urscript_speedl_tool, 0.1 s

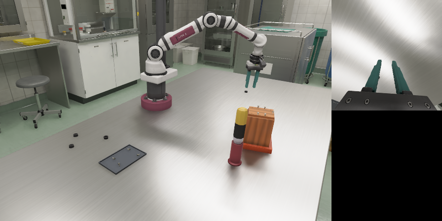R 469 433 1238, -1 99 11, -100 -1 1, 30. Camera 530, 0 43 90, 100 0 0

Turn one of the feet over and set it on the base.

speedl(in_tool([-0.207, -0.055, 0.128, -0.02, -0.76, -0.12]), a=5)
rq_move(159)
